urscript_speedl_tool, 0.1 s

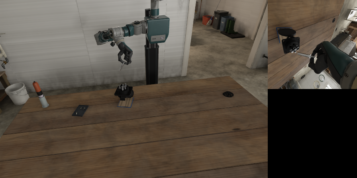R -95 462 992, -19 55 -81, 85 51 14, 0, tips 18 36 106, 19 56 107, 7 45 63, -10 43 56, -22 42 51. Base. Camera 761, -3 56 83, 100 6 0

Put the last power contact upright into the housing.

speedl(in_tool([0.084, 0.065, 0.071, 0.00, 0.00, 0.00]), a=5)
rq_move(255)
set_thumb([0.000, 0.000, 0.000])
set_index([0.000, 0.000, 0.000])
set_middle([0.000, 0.000, 0.000])
set_ring([0.000, 0.000, 0.000])
set_little([0.000, 0.000, 0.000])
set_base([0.000, 0.000, 0.00])
